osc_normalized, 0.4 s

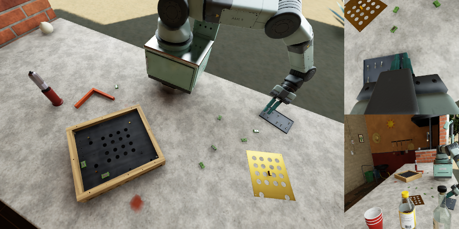R -18 501 35, 68 -22 -70, -30 -95 0, 11. Camera 604 231 644, -51 -19 -84, -44 89 6

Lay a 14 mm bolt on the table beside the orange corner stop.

[-0.007, 0.004, -0.028, -0.037, -0.139, -0.005, 0.77]
